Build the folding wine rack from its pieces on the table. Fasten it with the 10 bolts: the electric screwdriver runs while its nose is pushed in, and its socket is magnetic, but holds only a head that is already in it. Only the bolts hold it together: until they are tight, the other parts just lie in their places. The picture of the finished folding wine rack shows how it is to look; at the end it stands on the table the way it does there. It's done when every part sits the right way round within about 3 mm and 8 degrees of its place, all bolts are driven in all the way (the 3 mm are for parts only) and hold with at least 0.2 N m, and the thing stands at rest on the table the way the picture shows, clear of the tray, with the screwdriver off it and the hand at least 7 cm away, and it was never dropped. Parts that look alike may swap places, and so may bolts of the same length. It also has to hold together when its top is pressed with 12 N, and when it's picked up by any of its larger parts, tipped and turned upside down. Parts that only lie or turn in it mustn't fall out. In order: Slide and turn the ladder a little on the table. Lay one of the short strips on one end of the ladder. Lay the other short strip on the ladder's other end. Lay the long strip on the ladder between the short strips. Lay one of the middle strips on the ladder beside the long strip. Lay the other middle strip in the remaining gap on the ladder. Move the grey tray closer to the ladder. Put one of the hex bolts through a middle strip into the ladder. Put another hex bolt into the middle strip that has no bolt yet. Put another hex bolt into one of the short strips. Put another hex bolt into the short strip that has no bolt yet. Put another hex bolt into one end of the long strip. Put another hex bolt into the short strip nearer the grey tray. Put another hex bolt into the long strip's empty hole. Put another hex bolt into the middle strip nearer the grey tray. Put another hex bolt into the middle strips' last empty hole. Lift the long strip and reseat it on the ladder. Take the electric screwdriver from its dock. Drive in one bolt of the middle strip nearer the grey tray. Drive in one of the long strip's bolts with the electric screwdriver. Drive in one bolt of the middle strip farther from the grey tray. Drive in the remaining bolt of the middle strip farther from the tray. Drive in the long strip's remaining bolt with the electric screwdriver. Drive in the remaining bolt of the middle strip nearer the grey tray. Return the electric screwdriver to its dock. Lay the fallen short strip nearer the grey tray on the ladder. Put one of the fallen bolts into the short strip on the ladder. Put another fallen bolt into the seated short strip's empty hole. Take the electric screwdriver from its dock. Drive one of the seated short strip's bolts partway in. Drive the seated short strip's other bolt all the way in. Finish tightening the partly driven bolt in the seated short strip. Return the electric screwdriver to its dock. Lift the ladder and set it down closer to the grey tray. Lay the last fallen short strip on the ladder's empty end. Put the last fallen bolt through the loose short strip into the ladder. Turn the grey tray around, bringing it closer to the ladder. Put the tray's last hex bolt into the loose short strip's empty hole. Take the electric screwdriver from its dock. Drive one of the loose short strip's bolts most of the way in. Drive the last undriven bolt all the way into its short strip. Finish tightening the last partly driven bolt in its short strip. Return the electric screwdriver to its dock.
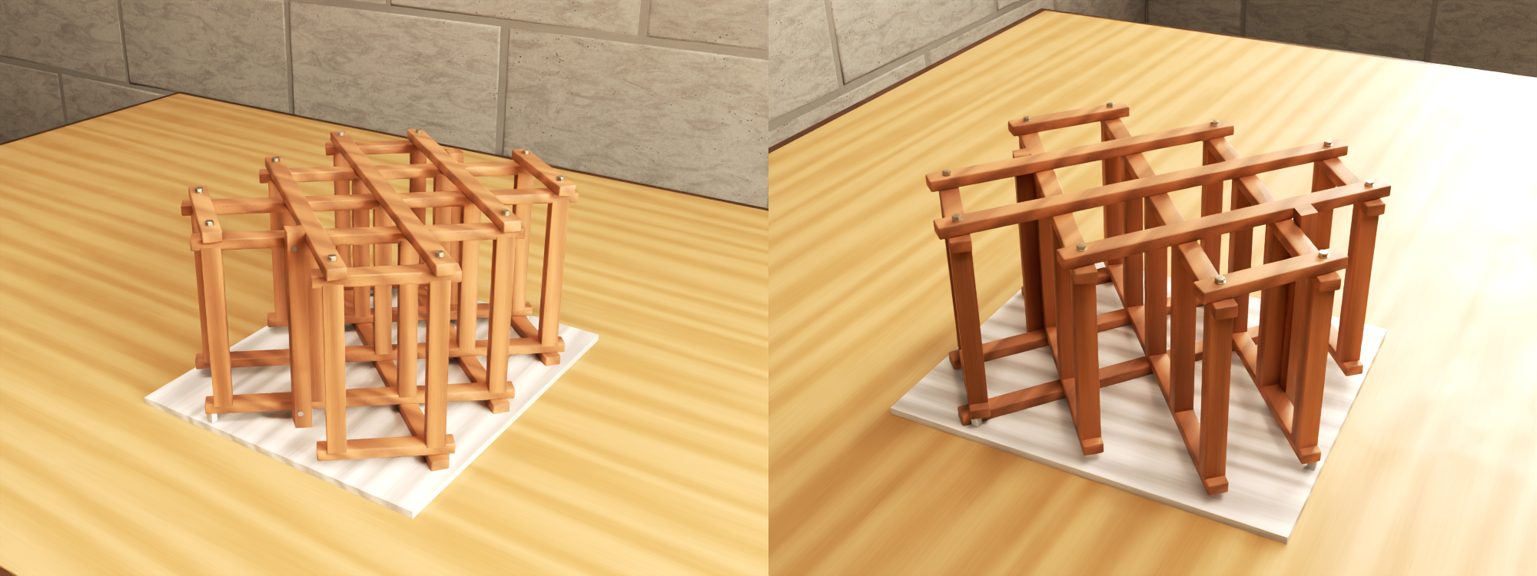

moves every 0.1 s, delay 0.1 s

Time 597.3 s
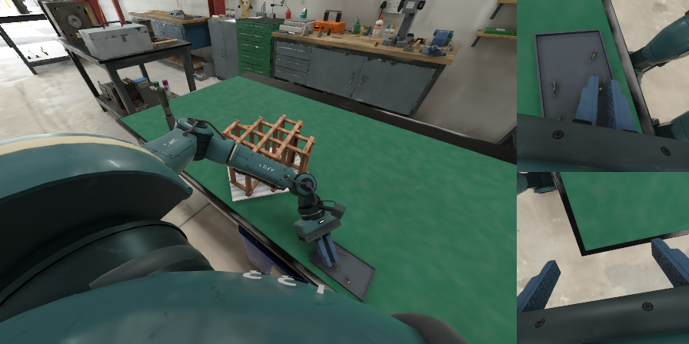C545 R613571248501600501565498576110e617522175 L546629296532566432410500457012e459565343 E541545

L495498512500506500500
L497499508500504500500
L498499505
hold
hold
